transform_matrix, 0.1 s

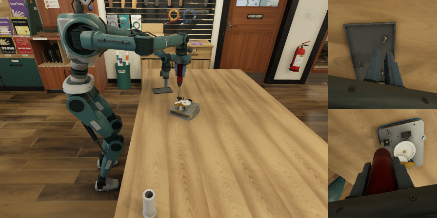R 564 -195 217, 0 0 -100, 73 -68 0, 36. L 534 34 51, 0 0 -100, -27 -96 0, 9. Base. Camera 204 -1240 605, 21 84 -50, 97 -23 1
right matrix: 0.682 0.732 -0.004 0.564 0.732 -0.682 -0.001 -0.195 -0.004 -0.002 -1.000 0.217; gripper: 0.036
left matrix: 0.962 -0.272 0.004 0.534 -0.272 -0.962 0.003 0.034 0.003 -0.004 -1.000 0.051; gripper: 0.009
base: 0.000 0.000 0.000

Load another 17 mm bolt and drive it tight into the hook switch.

right matrix: 0.682 0.732 -0.003 0.564 0.732 -0.682 0.003 -0.195 0.000 -0.004 -1.000 0.212; gripper: 0.000
left matrix: 0.962 -0.272 0.003 0.535 -0.272 -0.962 0.003 0.034 0.002 -0.004 -1.000 0.050; gripper: 0.010
